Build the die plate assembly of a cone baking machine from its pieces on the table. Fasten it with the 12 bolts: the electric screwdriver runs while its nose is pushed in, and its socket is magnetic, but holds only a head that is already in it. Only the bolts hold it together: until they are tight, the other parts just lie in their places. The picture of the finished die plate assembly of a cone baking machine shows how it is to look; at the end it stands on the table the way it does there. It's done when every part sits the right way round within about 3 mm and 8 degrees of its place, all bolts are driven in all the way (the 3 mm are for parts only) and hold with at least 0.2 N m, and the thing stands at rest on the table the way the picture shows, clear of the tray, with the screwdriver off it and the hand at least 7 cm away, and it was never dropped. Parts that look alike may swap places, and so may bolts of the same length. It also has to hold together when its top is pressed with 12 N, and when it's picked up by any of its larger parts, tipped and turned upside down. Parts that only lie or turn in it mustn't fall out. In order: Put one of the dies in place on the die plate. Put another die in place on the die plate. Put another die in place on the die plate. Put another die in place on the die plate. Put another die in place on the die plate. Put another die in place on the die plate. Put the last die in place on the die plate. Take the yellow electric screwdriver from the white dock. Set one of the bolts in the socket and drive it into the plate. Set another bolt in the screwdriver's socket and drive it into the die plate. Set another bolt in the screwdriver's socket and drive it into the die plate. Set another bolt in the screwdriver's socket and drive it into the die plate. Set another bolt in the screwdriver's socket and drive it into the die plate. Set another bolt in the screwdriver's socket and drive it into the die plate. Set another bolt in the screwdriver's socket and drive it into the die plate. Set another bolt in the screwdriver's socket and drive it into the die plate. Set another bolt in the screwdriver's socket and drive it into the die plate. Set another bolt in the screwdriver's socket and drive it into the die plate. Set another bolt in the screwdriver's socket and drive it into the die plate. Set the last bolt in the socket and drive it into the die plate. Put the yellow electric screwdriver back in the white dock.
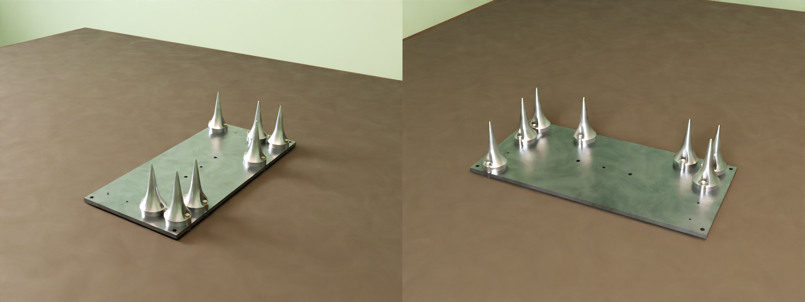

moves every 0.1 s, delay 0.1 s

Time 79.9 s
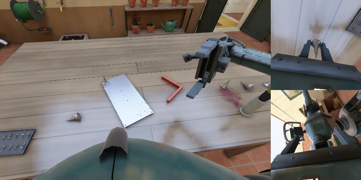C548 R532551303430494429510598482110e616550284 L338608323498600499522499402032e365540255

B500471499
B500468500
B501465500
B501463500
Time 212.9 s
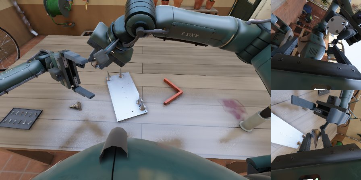C548 R464565333436572527426433503032e573538317 L463563313582493444505402520110e382562277

R501500500500500501500 B501506499
hold
hold
R500499500
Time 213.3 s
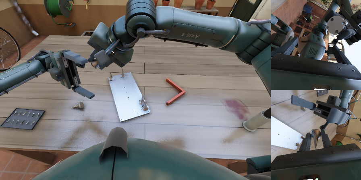C548 R464565333435571527427432503032e573538317 L463563313582493444506402520110e382562277

hold
hold
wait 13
R501501501499501500500
R502504503497503499500 L498499498
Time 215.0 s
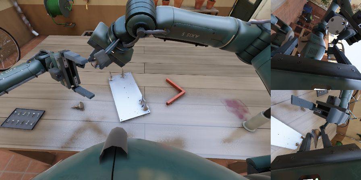C548 R464565333435571526427432503032e573538317 L463563313582493444506402520110e382562276

R505510507493506498500 L496499496
R509519512487512497500 L494499493
R513527518482517496500 L492498491
R518535523479523495500 L489497489
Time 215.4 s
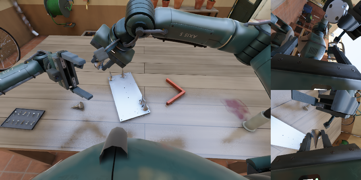C548 R467569336439575525426435517032e573539317 L461563312582493444506402520110e380562275

R521539527477527493500 L487497488
R523541529477530492500 L486497486
R523540529478531491500 L486497485
R523540529481532490500 L486496485
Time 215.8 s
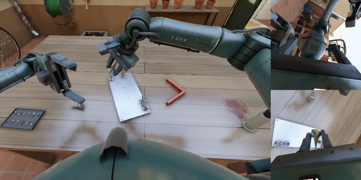C548 R475585345455587518436454562032e571544318 L456561306582493444506402520110e376560269

R523539529483532490500 L486496486
R522540529484533489500 L486496486
R521540529486533488500 L486496486
R520539527489532487500 L486496486
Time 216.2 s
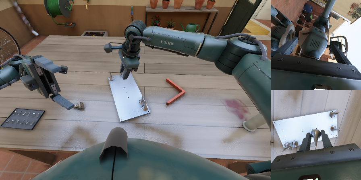C548 R485604358478597508475487596032e561549319 L450560300582493444506402520110e371558261

R519537524491530488500 L486496486
R516533520494525490500 L488496488
R511526515497518493500 L491497491
R506518509499510496500 L494498493
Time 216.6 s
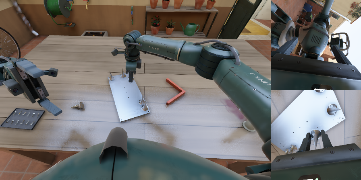C548 R492618367495600500514500599032e549553319 L444558294582493444506402520110e368556255

R502510505500504498500 L496499496
R500504502500501499500 L498500498
hold
hold
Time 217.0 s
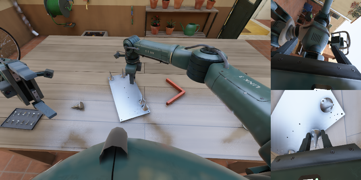C548 R493622369498600500521501598032e546554319 L443558293582493444506402520110e367555254

hold
R500500500
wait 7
R500500500
R500501500
R500503500
R500504500
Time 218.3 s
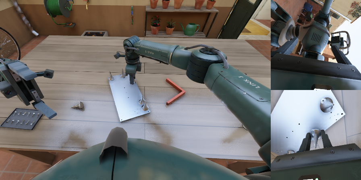C548 R493623369498600500520501598032e546554319 L443558293582493444506402520110e367555254

R500505499
R500505499
R500505499
R500504500
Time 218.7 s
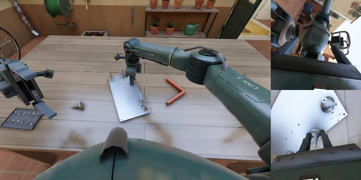C548 R493625369498600500520501598032e546556318 L443558293582493444506402520110e367555254

R499503500
R499502500
R500500500
hold
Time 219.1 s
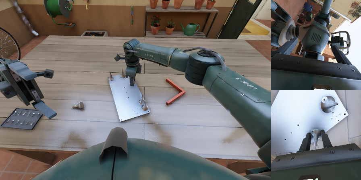C548 R493626369498600500520501598032e546556318 L443558293582493444506402520110e367555254

hold
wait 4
R499500500500500500514
R499500501500500500509
hold
